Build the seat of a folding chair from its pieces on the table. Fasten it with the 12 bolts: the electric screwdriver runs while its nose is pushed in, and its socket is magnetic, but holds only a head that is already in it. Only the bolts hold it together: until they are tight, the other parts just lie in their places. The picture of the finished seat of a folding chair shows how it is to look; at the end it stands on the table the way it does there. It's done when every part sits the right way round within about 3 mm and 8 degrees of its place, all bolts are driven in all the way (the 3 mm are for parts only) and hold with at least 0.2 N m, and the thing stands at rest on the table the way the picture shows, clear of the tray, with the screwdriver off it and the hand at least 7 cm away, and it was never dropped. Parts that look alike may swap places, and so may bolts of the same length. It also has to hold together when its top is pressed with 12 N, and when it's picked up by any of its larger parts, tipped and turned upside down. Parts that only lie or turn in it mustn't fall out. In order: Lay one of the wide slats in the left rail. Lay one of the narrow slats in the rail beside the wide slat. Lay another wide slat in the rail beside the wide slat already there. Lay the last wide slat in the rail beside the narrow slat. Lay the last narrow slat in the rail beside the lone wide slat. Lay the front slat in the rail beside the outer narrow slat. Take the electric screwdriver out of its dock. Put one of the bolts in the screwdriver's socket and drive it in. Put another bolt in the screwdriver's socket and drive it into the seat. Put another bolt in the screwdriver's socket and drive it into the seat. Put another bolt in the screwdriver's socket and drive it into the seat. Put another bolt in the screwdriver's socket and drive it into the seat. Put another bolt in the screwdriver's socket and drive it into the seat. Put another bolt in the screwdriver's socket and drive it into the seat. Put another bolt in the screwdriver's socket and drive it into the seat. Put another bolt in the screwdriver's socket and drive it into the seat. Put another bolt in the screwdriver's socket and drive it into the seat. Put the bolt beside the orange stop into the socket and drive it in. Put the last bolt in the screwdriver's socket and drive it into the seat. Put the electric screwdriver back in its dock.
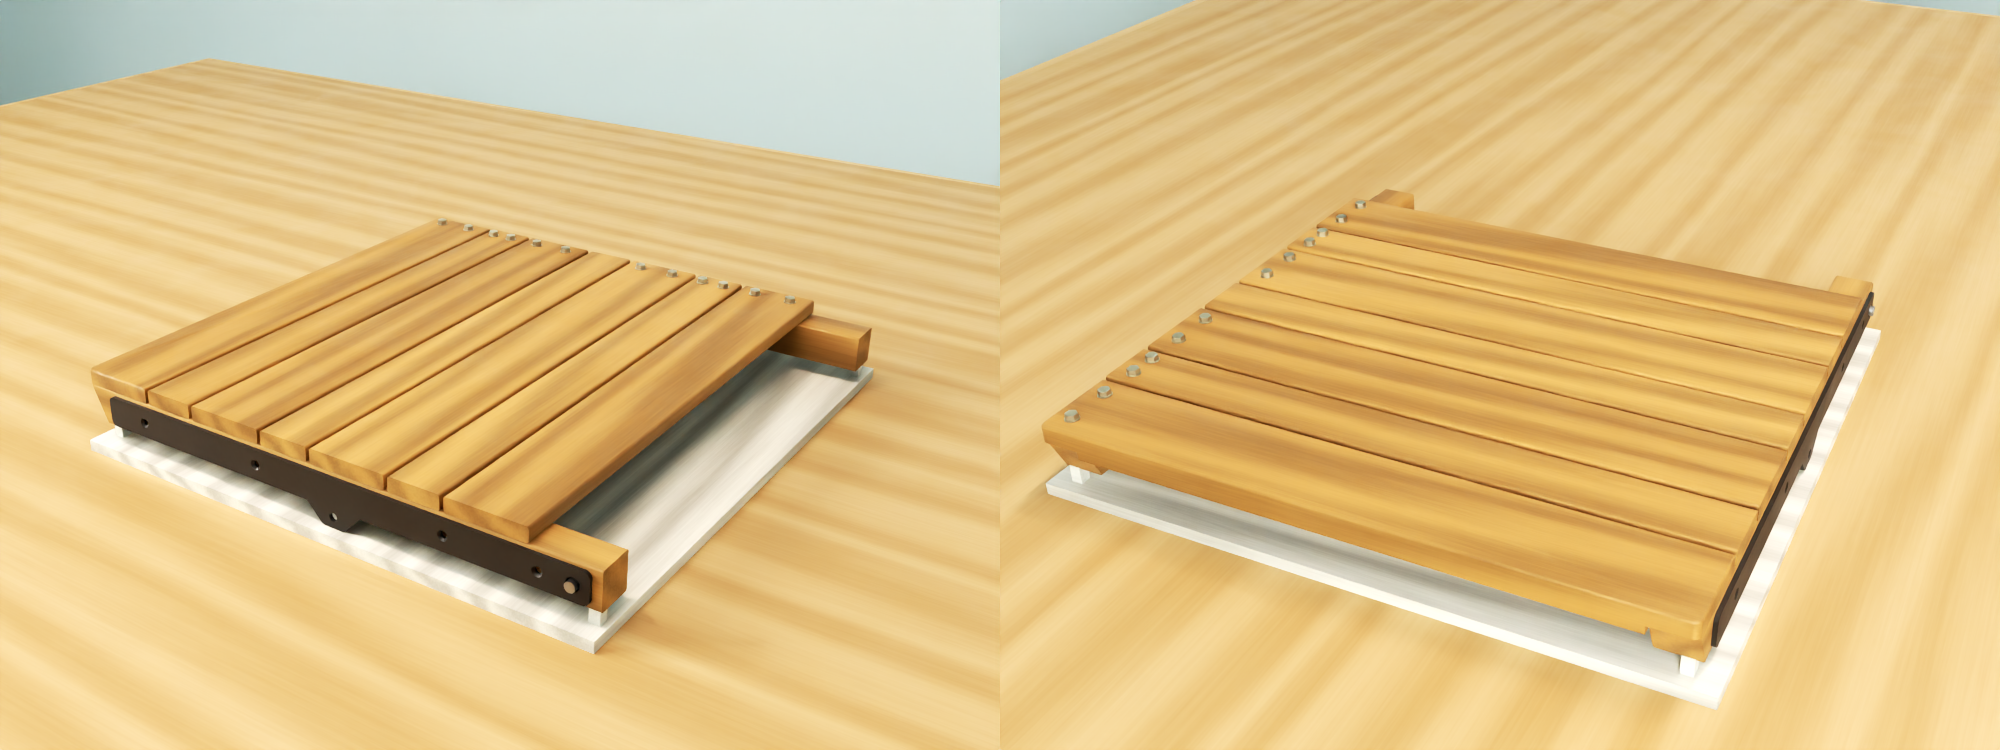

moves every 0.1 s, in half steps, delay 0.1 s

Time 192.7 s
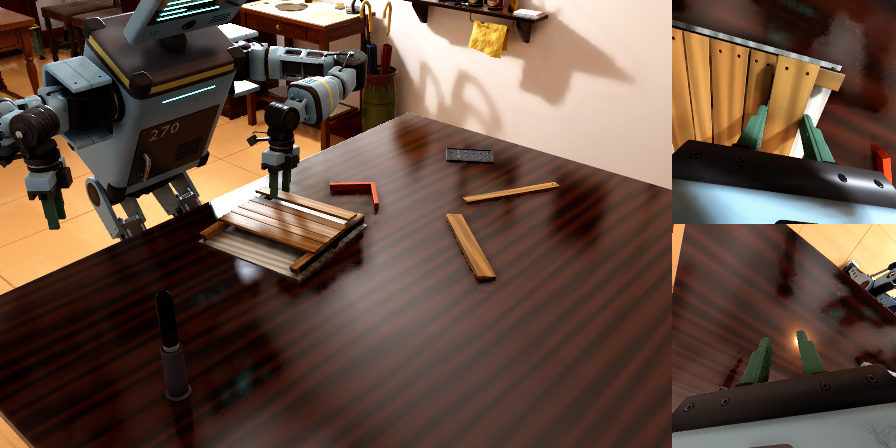C530 R350681564500600500493500600033e279642592 L457718666493599490553512584043e506651734

L500504500497502502500
L500506500
L502506499498500501500
L502506499498500501500
L500506500
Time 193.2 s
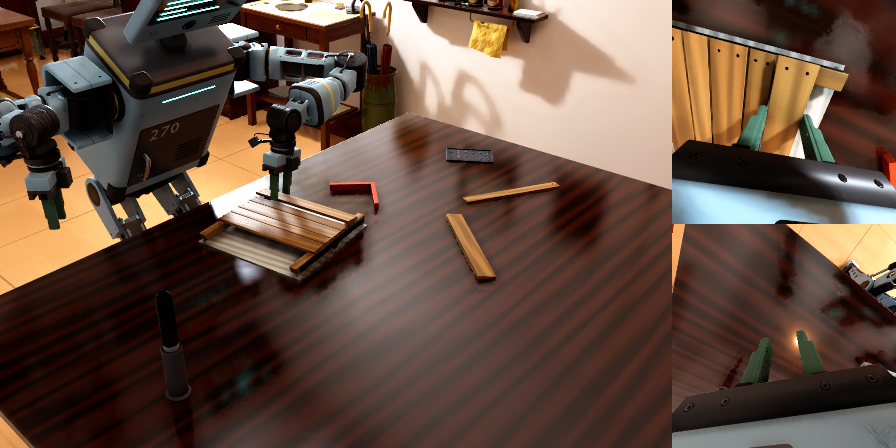C530 R350681564500600500493500600033e279642592 L458719666491599488554515583043e506653735

L498506501
L500504500
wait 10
L500502500
hold
L500500500
L500500500500500500514
L500500500500500500506
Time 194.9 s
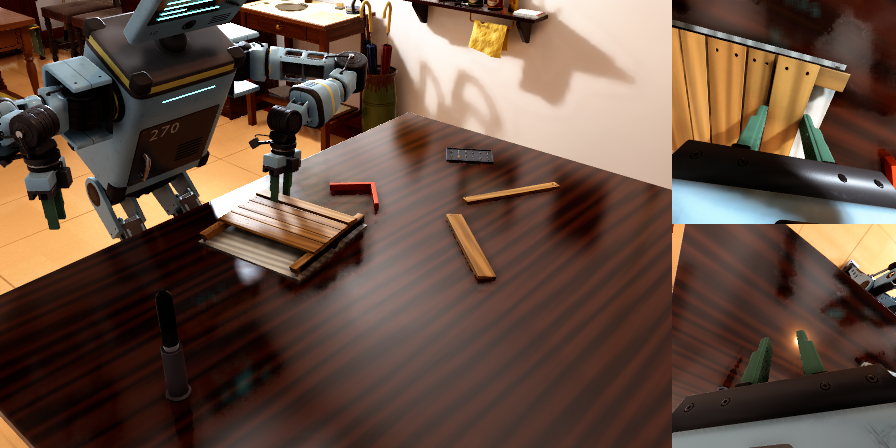C530 R350681564500600500493500600033e279642592 L458720666491599487554516583044e506653736

hold
hold
hold
L500496500
L500486500
L498472501502500499500
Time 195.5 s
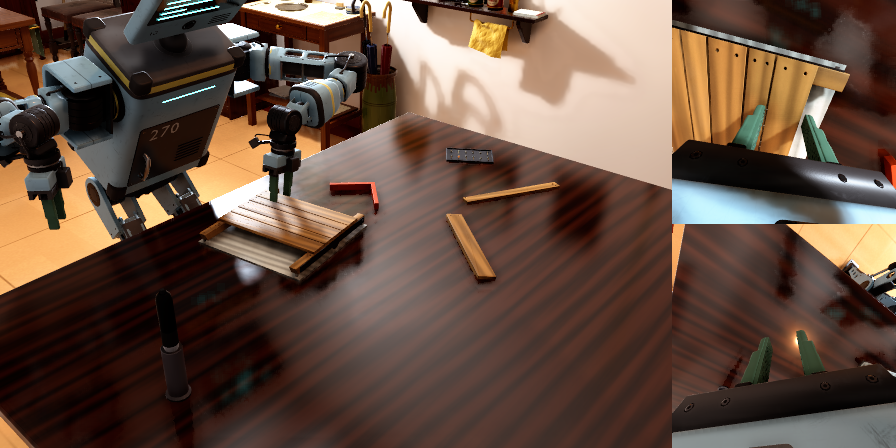C530 R350681564500600500493500600033e279642592 L458720666491599487554516583049e506653736

L497456499503500498507
L499434496505500497500e499456484
L501416494508500495509
L501406497510500493500
R500498500 L500406500512500492508
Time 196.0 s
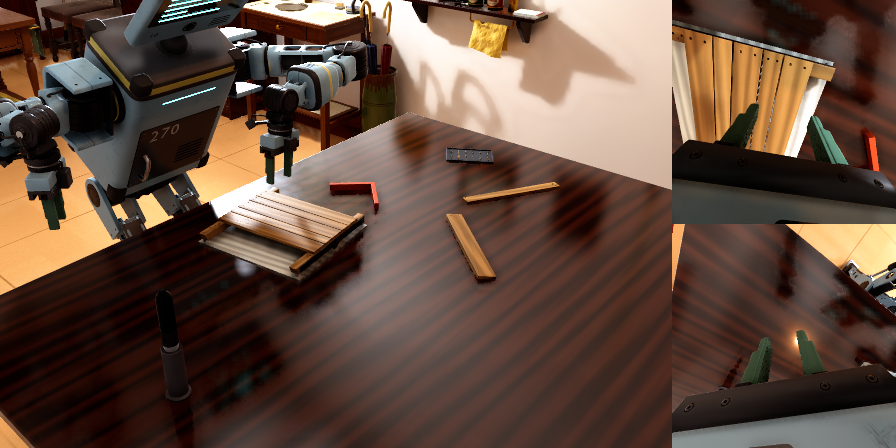C530 R350681564500600500493500600033e280642592 L458700665495600493554509584065e505641732

L499416503512500492500e489440479
L500430500508500495500
L502452499505500497500
L500474500503500498500
L500486500
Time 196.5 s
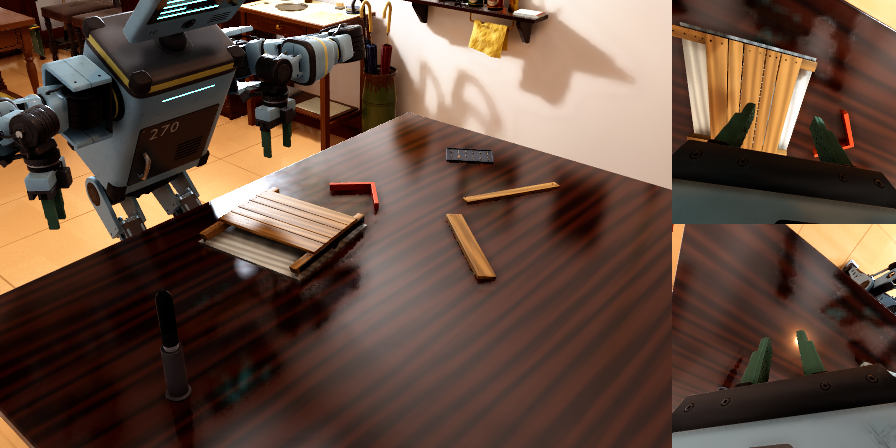C530 R350681564500600500493500600033e279641592 L458684666499600499554501584073e503631728

L500496500502500499504
hold
L500502500500500500497
hold
hold
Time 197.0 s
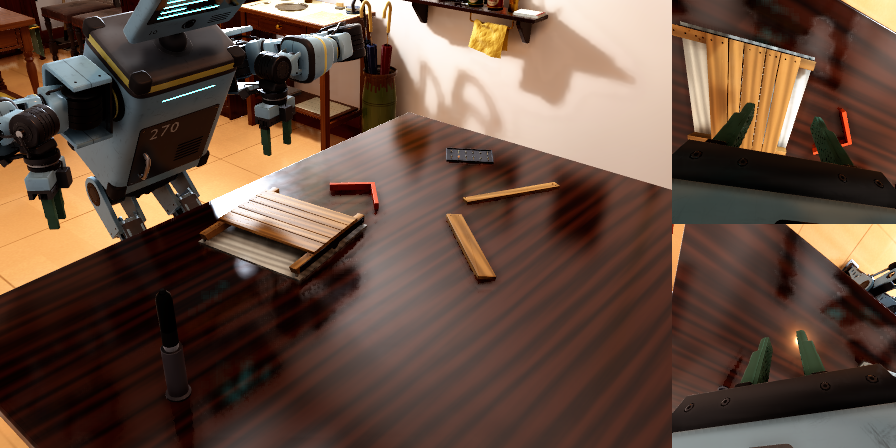C530 R350681564500600500493500600033e279641592 L458683666500600500554500584074e503630728

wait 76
B501502500
B502505500
B502508500
B503510500
B504513500
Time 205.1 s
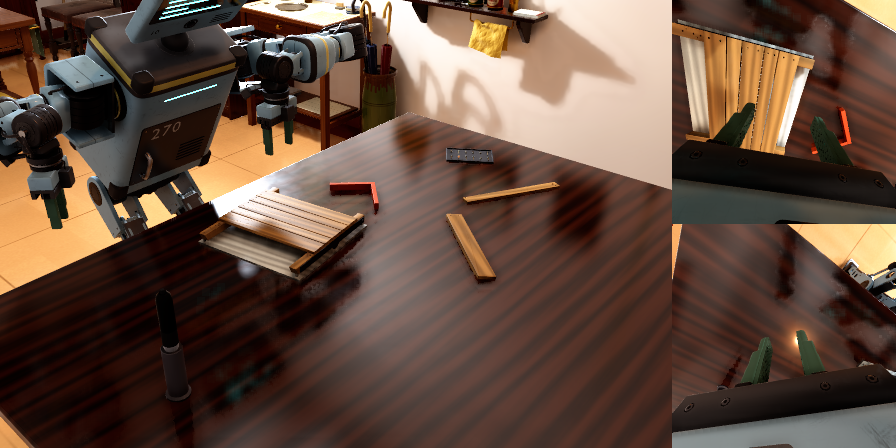C530 R352681566500600500493500600033e282641594 L460683667500600500554500584074e506630729

B504516500
B505518500
B506521500
B507523500
B507525500
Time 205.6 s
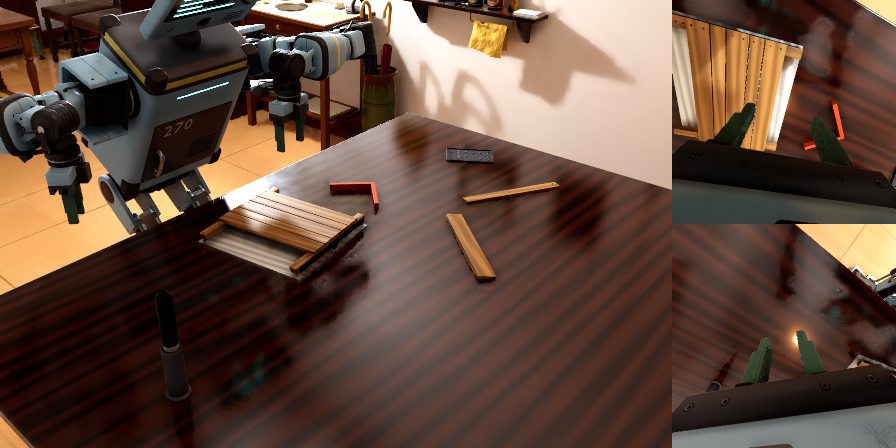C530 R361681571500600500493500600033e291641600 L468683672500600500554500584074e515630735

B508527500
B508530500
B509531500
B510533500
B510534499
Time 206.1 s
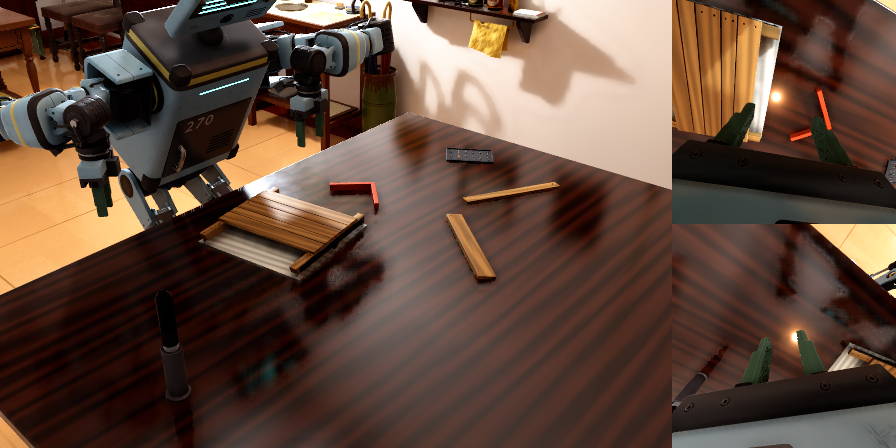C530 R373681579500600500493500600033e302641607 L480683680500600500554500584074e526630742

B510536499
B510537500
B511538500
B511538500
B512539500
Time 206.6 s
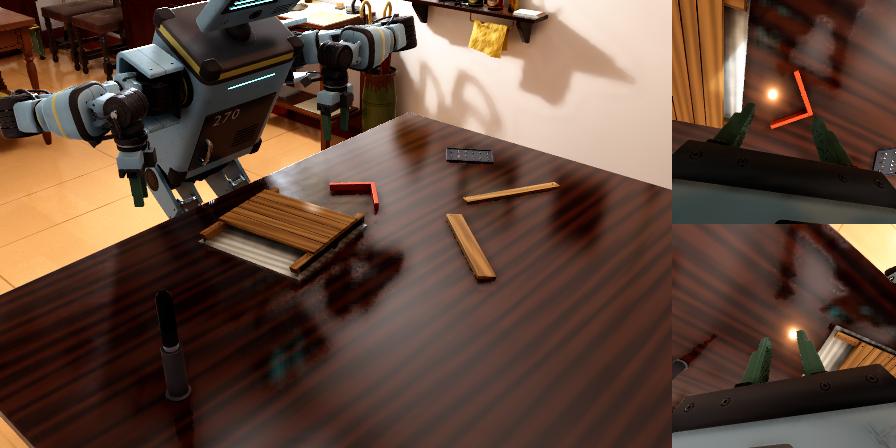C530 R390681590500600500493500600033e319641618 L498683691500600500554500584074e543630753

B512540500
B511540500
B511540500
B511540500
B511539500
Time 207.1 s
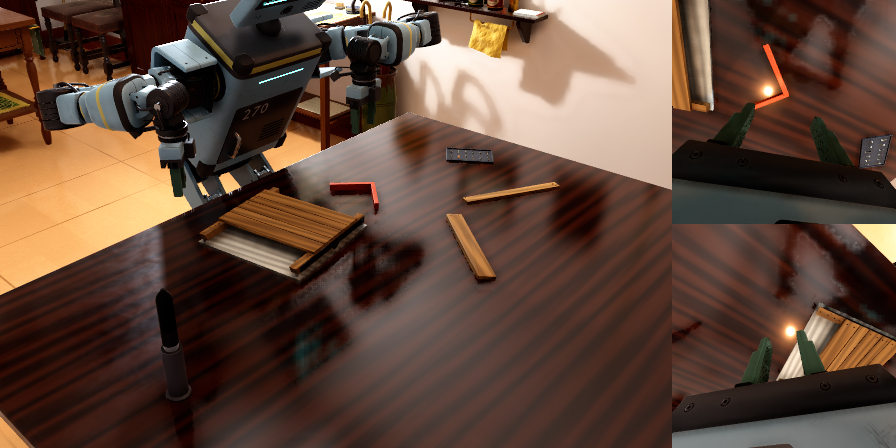C530 R409681602500600500493500600033e338641630 L517683703500600500554500584074e562630765

B511538500
B511538499
B511537499
B511536500
B510534500
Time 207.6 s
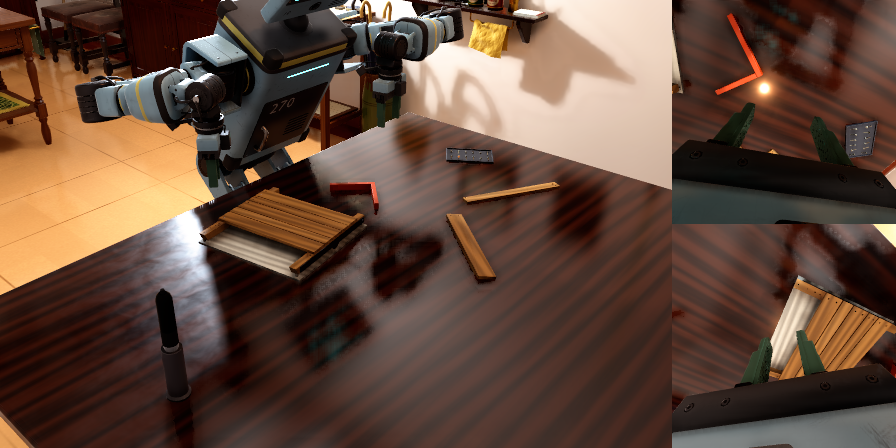C530 R429681615500600500494500600033e360641644 L537683716500600500555500584074e584630779

B509533500
B509531500
B508529500
B508527500
B507526500
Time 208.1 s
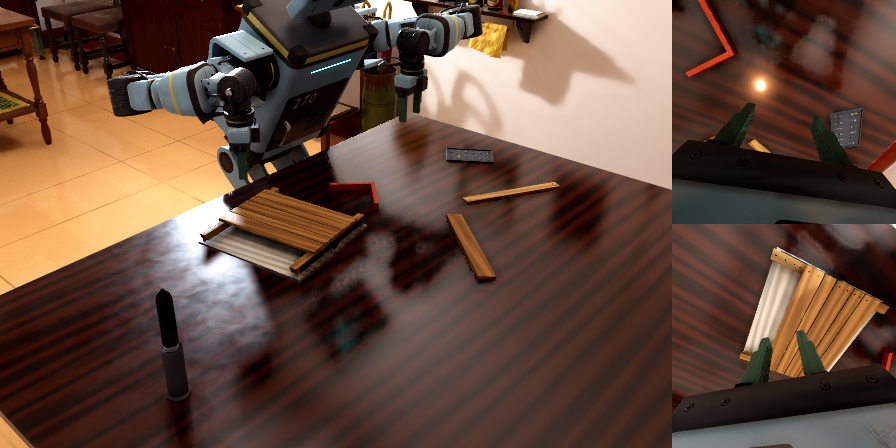C530 R443681624500600500494500600033e372641652 L551683725500600500555500584074e596630787

B507523500
B506521500
B505518500
B504516500
B504513500
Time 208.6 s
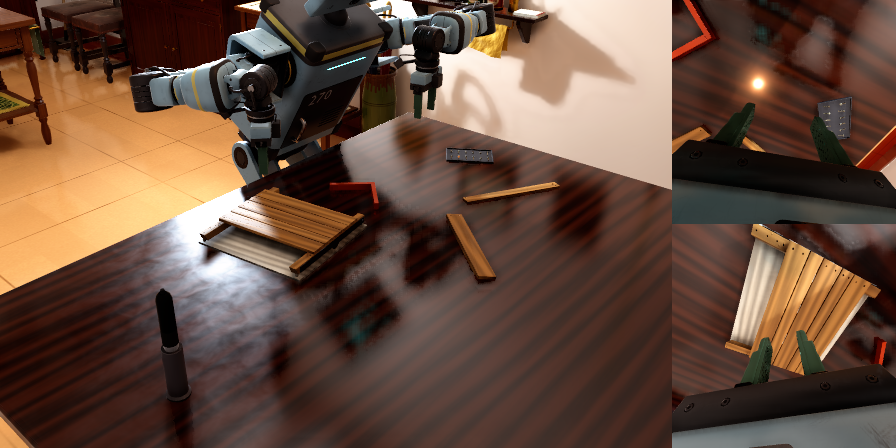C530 R454681630500600500494500600033e383641658 L561683731500600500555500584074e607630793

B503510500
B502507500
B502505500
hold
hold
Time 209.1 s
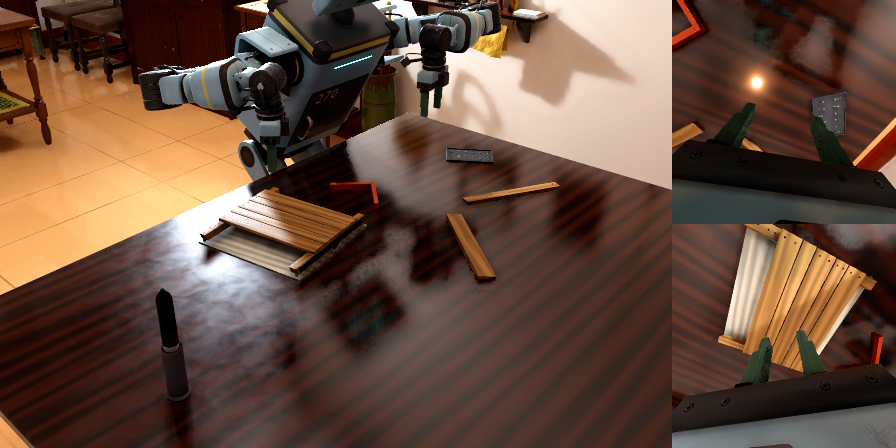C530 R458681633500600500494500600033e387641661 L566683734500600500555500584074e611630796

hold
hold
hold
hold
hold
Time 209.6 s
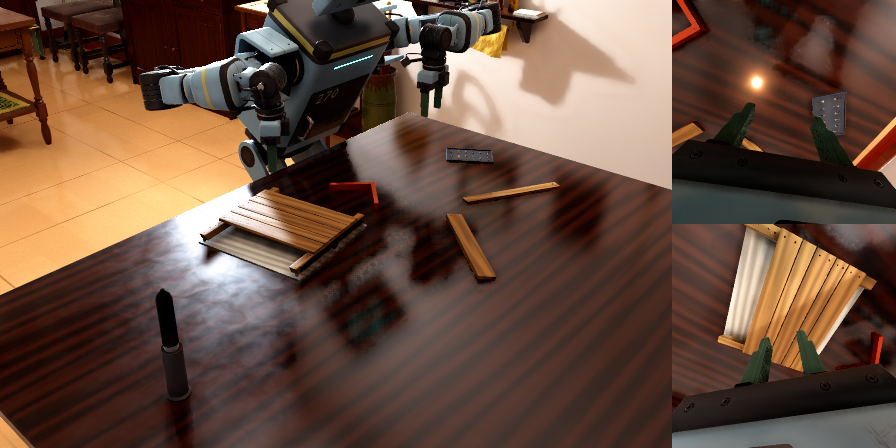C530 R458681633500600500494500600033e387641661 L566683734500600500555500584074e612630796

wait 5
R504500502502500499500 L503502498
R510500505504502495500 L509504496500496500500
R524500511508508490505 L520508494500492500497
R539500520513512484500 L533514485500486500507
R555500526520516480503 L546520475500480500496
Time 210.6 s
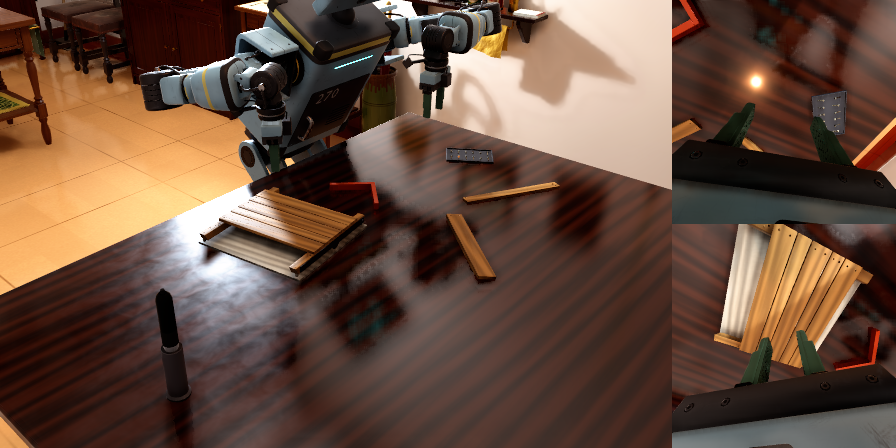C530 R462681635505600504497496600038e388641660 L569684733500600500551500586071e612631797

R565502530526520474500 L555528464500474500500
R567502530531522470500 L562534455500470500495
R566498528534522468500 L564536449500468500500e498516482
R565496527535522470504 L565536446500468500496
R563494528536520472500 L562534445499470498500
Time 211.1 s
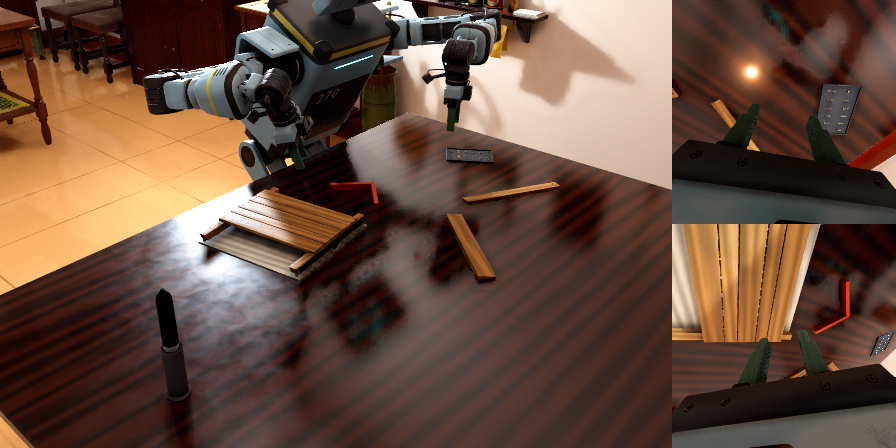C530 R477681642529592524510472595037e390643658 L583692723499600500530500596062e612636794

R565492527538520470500 L562534445499470498496
R566492528539518472500 L564536444497468499500
R565492527539516475504 L566536443497466499497
R562492526539516475500 L567534442499466498500
R562492526540514477500 L566534440499468498500
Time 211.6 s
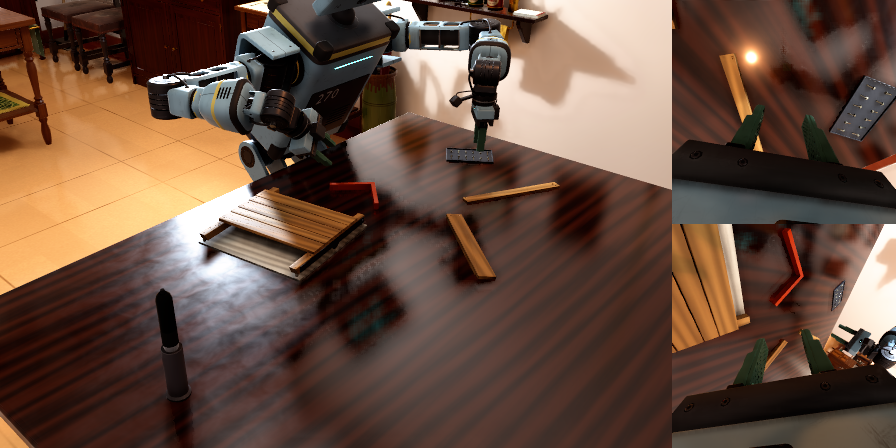C530 R495679650556569546515437577045e393644656 L601702709499600500500500600051e610642785

R563490523542512477500 L564536444500468500500
R565490522542512477503 L558534450500472500500
R563490523542510477500 L548528457499478498500
R551492524537506480500 L533518469499484498500
R533496517524504489500 L516506485497492499500
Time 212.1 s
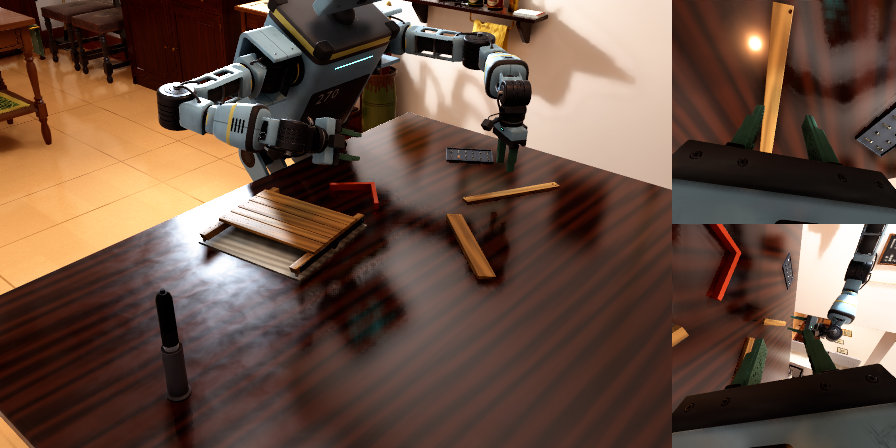C530 R512677656573534559506411545048e400649651 L617711695499600501473499596051e603648770

R518498510513502494500e508518495 L506500494
R510496505508500495500e504524499 L502500499499498498500e499492498
R509496503507500496500
R509504503509502496500e506528501 L502494496
R510506505509502496500 L502508499
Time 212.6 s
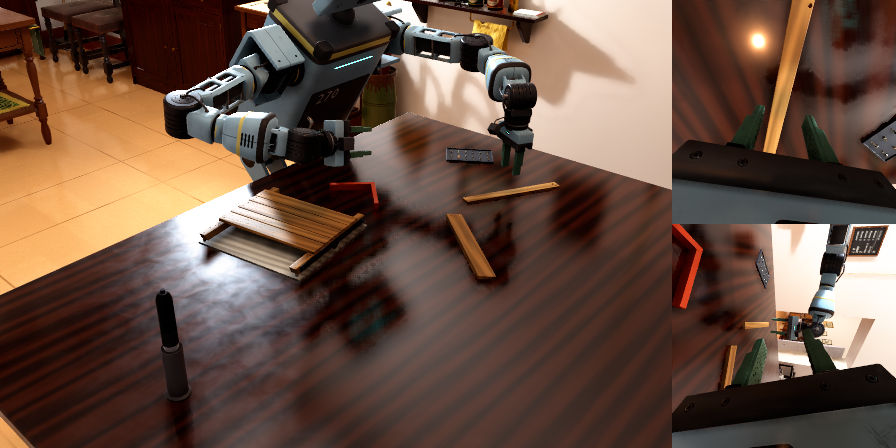C530 R518675659576521562500405532048e403653649 L620711693500600499469501595051e602648767

R511498502508502497500e504522499
R512498504508500497500 L502500499500498500500
R510498505509500496500 L503500498
R509496503508502495500e506522501
R516498506513502494500 L502502499
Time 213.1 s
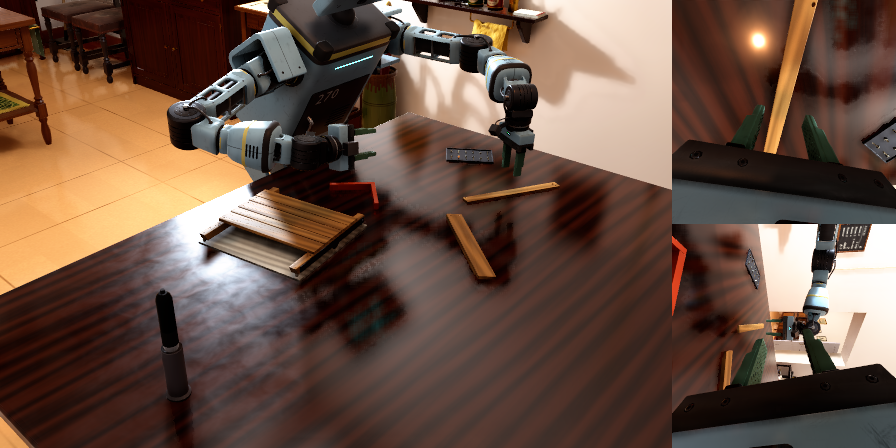C530 R521675660577512562497403523048e405661649 L620712692500600500468500595051e601649767

R536496512527500487500
R555494514538500482500e551614509
R554494517541498483500e556620521
R543492515535498484500e551600527
R531492511524500489500e539570523
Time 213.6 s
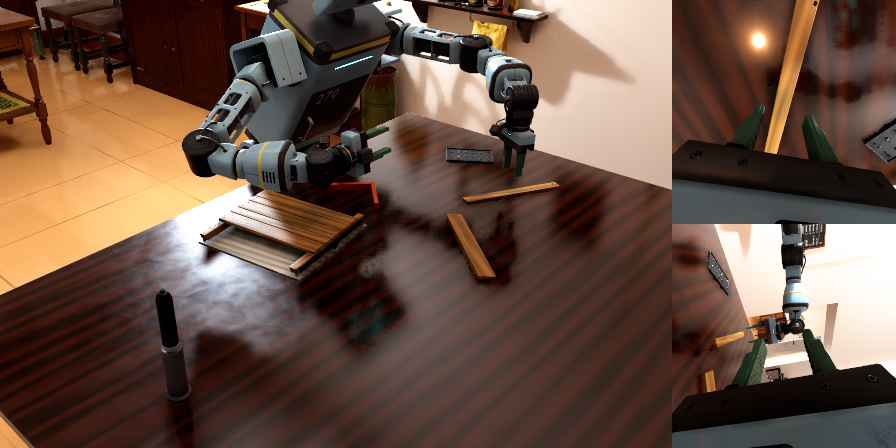C530 R531674663577487563486401497048e414682651 L621712692500600500468500595051e601649766

R519494507515500493500
hold
R503500501
hold
hold
hold
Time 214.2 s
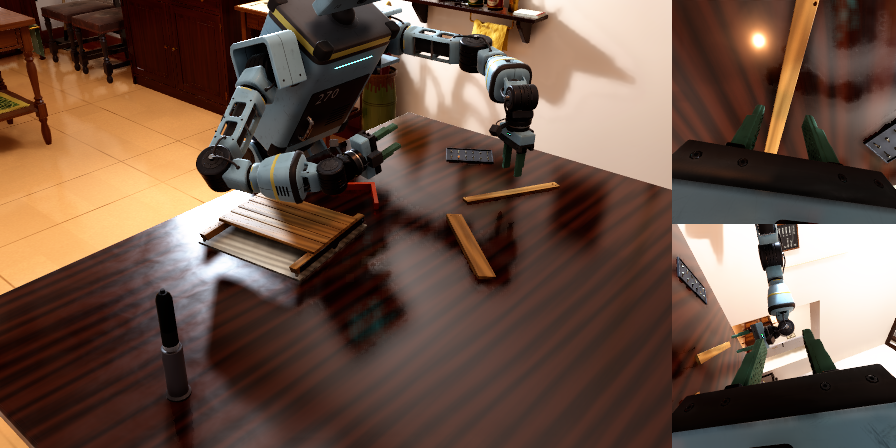C530 R536673665576475560480403485048e420692654 L620712692500600500468500595051e601649766

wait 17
L500506500
L500512500
L500522500
L499532503
L498544504
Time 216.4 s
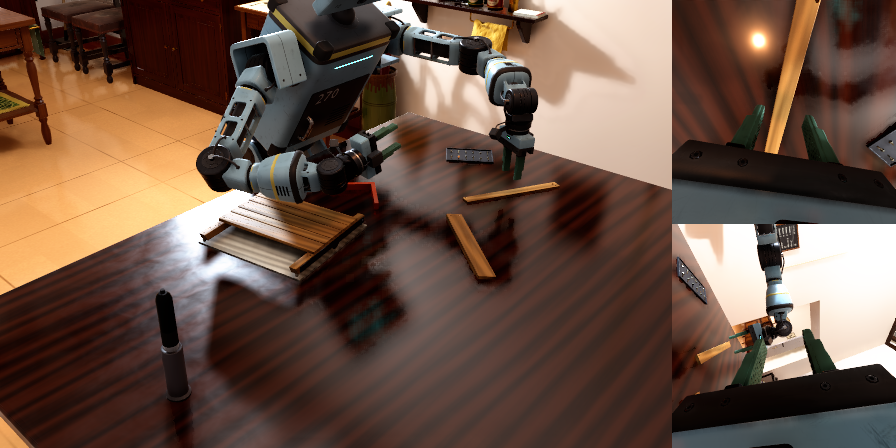C530 R536673665576475560480403485048e420692654 L620717693500600500468500595051e601651766

L497548502
L498548501
L502540499
L502530499
L502520499
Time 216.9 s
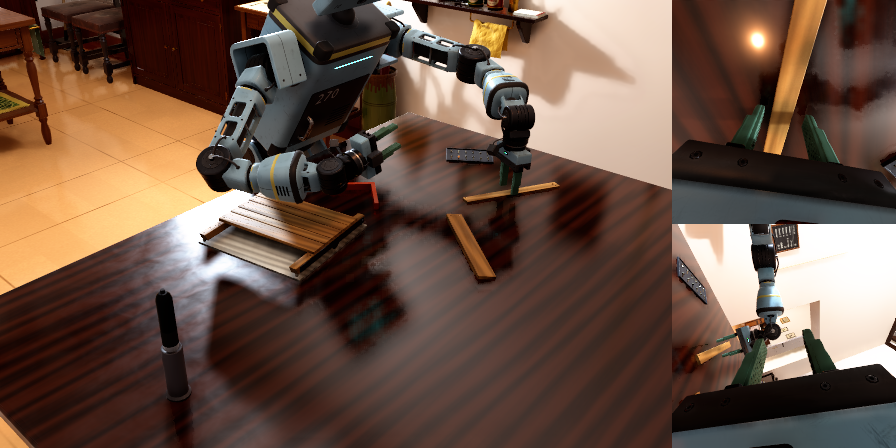C530 R536673665576475560480403485048e420692654 L620727693500600500468500595051e600656765

L502512499
L499508498
hold
hold
L500498500500498500494
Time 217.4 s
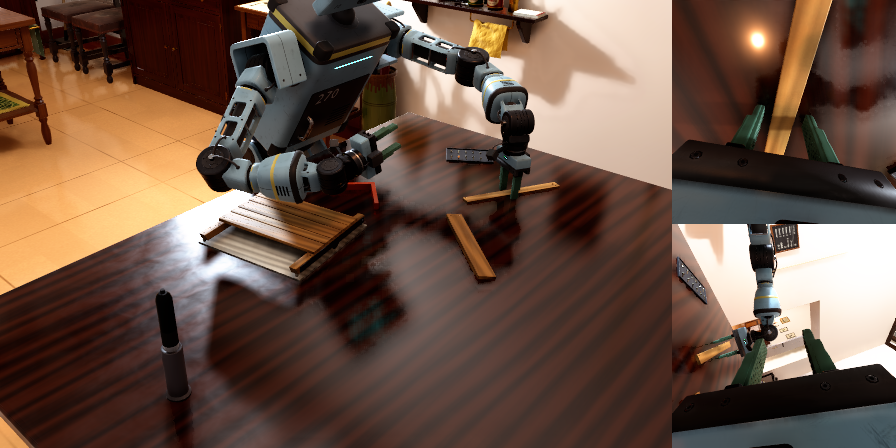C530 R536673665576475560480403485048e420692654 L620730692500600500468500595051e599658765

hold
L500500500500500500494
hold
L500500500500500500494
hold
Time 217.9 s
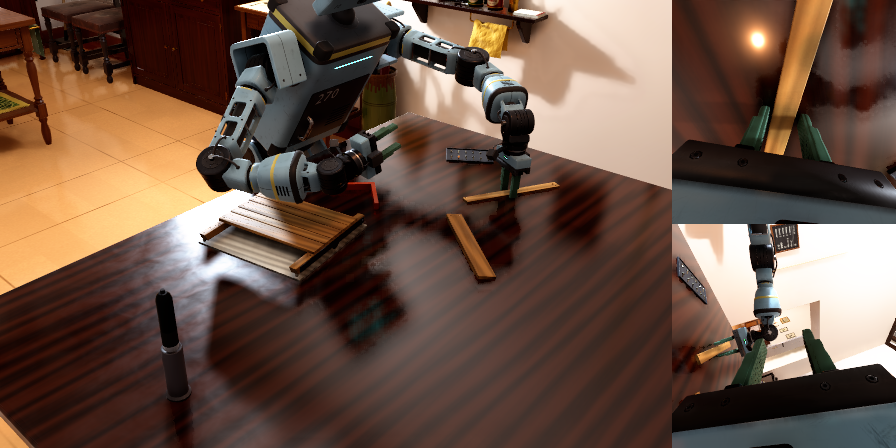C530 R536673665576475560480403485048e420692654 L620730692500600500467500594033e599658765

L500500500500500500494
hold
L500500500500500500494
hold
L500500500500500500494
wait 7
L500492500
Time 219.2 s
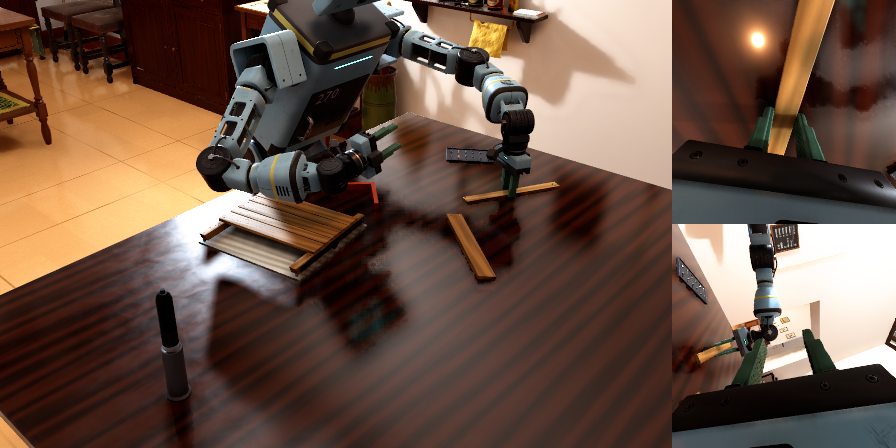C530 R536673665576475560480403485048e420692654 L620730692500600500467500594028e599658765

L500484500
L500470500
L499458498
L498442497498498501500
L492436495498494504500
